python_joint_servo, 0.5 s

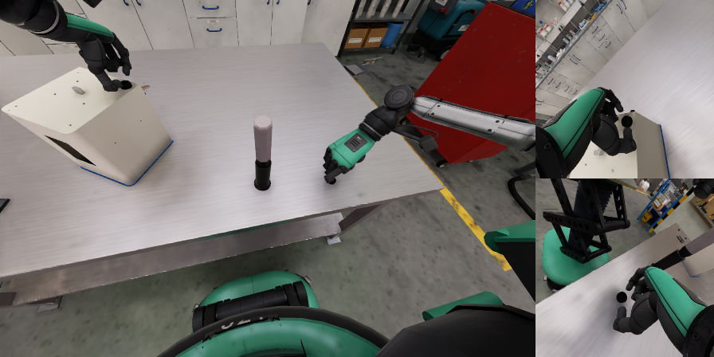R joints 75 80 -77 107 119 -76 -92, 391 -289 20, -1 0 -100, -34 94 0, 21, tips 17 22 106, 17 72 108, 6 44 74, -10 41 66, -22 39 59. L joints 91 50 -63 97 64 -78 33, 620 200 201, 0 0 -100, -99 17 0, 20, tips 17 -23 107, 17 -72 107, 7 -44 74, -10 -40 66, -21 -39 59. Torso joints 173. Base. Camera 169 -18 441, 51 -15 -85, -21 -98 5
right.servo_j([1.302, 1.394, -1.349, 1.865, 2.080, -1.319, -1.601])
right.gripper.move(0.021)
right.move_thumb(0.017, 0.022, 0.106)
right.move_index(0.017, 0.072, 0.108)
right.move_middle(0.006, 0.044, 0.074)
right.move_ring(-0.010, 0.041, 0.066)
right.move_little(-0.022, 0.039, 0.059)
left.servo_j([1.581, 0.879, -1.096, 1.701, 1.118, -1.357, 0.582])
left.gripper.move(0.020)
left.move_thumb(0.017, -0.023, 0.107)
left.move_index(0.017, -0.072, 0.107)
left.move_middle(0.007, -0.044, 0.074)
left.move_ring(-0.010, -0.040, 0.066)
left.move_little(-0.021, -0.039, 0.059)
torso.move(0.173)
base.move(0.000, 0.000, 0.000)

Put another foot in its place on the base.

right.move_ring(-0.010, 0.040, 0.065)
right.move_little(-0.021, 0.039, 0.059)
left.servo_j([1.590, 0.886, -1.087, 1.718, 1.127, -1.377, 0.587])
left.move_ring(-0.010, -0.041, 0.066)
